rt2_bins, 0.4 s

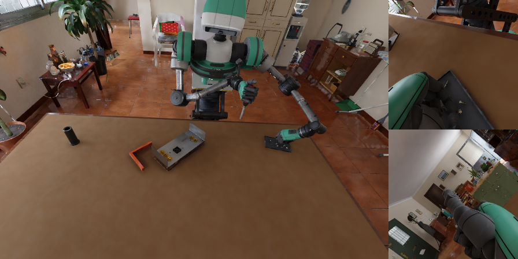R 476 165 1128, 56 82 8, 82 -57 11, 0, tips 67 94 80, 22 38 71, 5 32 59, -11 31 59, -28 40 70. L 426 410 773, -11 5 -99, 38 93 1, 0, tips 18 -38 106, 19 -52 108, 7 -44 70, -10 -40 63, -22 -40 57. Base. Camera 1157 -175 1515, -74 5 -68, 1 100 7

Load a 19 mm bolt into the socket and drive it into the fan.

0 128 128 128 129 128 126 255 128 128 128 128 128 128 128 128 128 128 128 128 128 128 128 130 118 143 124 144 154 255 128 128 128 128 128 128 128 128 128 128 128 128 128 128 128 128 128 128
